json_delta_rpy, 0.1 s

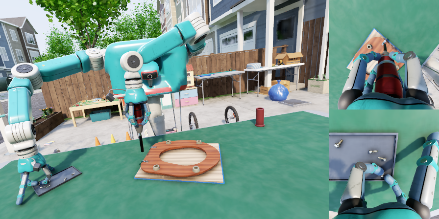R 444 -471 2, 0 0 -100, -5 -100 0, 8, tips 0 -11 111, 96 0 108, 0 10 110, -92 0 112. L 442 -71 189, 0 -4 -100, -42 -91 4, 28, tips 0 24 122, 17 0 122, 0 -18 123, -24 0 122. Base. Camera 1055 -23 382, -96 8 -25, 12 99 -12

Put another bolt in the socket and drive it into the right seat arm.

{"right": {"grip": 0.00}, "left": {"grip": 0.10}}
